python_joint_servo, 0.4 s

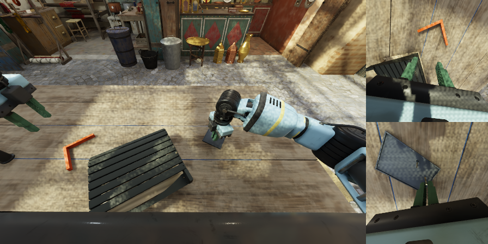R joints 94 33 -77 97 -108 91 -45, 507 -149 53, -2 2 -100, -96 -29 1, 6. L joints 151 77 -112 108 -80 98 -56, 434 437 256, 0 0 -100, 100 6 0, 46. Torso joints 398. Base. Head 0 50. Camera 194 0 537, 64 0 -77, 0 -100 0
right.servo_j([1.644, 0.580, -1.341, 1.700, -1.881, 1.596, -0.789])
right.gripper.move(0.006)
left.servo_j([2.639, 1.339, -1.955, 1.890, -1.388, 1.710, -0.971])
left.gripper.move(0.046)
torso.move(0.398)
base.move(0.000, 0.000, 0.000)
head.move(0.002, 0.874)

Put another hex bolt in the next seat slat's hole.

right.servo_j([1.576, 0.643, -1.175, 1.815, -1.591, 1.524, -0.844])
right.gripper.move(0.000)
head.move(0.000, 0.874)
